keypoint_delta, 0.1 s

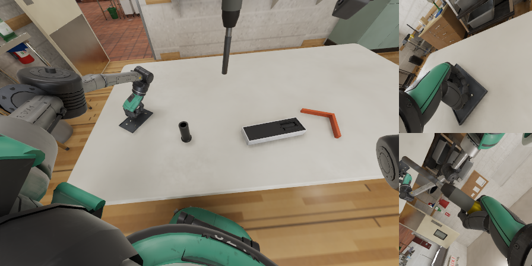R 9 -10 317, -58 11 80, -80 7 -59, 0, tips 36 65 102, 20 35 71, 6 34 71, -9 31 66, -22 30 63. L -354 500 482, -3 100 -3, 78 4 62, 0, tips 17 -39 107, 19 -52 108, 7 -43 73, -10 -40 65, -21 -39 59. Base. Head 20 46. Camera 499, -4 81 58, 100 5 0

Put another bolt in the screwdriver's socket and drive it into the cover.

R500499500500501499500501499t498509494i501509486m500511487r499512485l500508481 L500498499t500499499i500502499m500500498r500499498l500499498 B500500500
